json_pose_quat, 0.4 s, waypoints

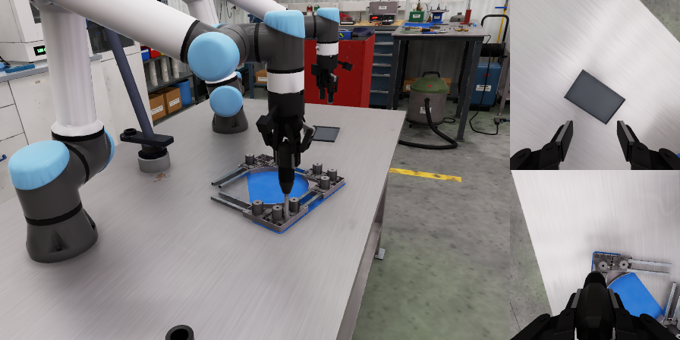R 523 -165 942, 1 0 -100, -99 17 -1, 34. L 446 464 911, 1 0 -100, 64 -76 1, 60. Camera 791 -895 1283, -39 81 -43, 91 41 -4
{"right": {"position": [0.523, -0.165, 0.942], "rotation": [0.003, -0.644, 0.765, -0.003], "gripper": 0.034}, "left": {"position": [0.446, 0.464, 0.911], "rotation": [0.003, 0.939, 0.343, 0.005], "gripper": 0.060}}

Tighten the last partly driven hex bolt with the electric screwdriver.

{"right": {"position": [0.523, -0.165, 0.944], "rotation": [0.007, -0.643, 0.765, -0.004], "gripper": 0.025}}
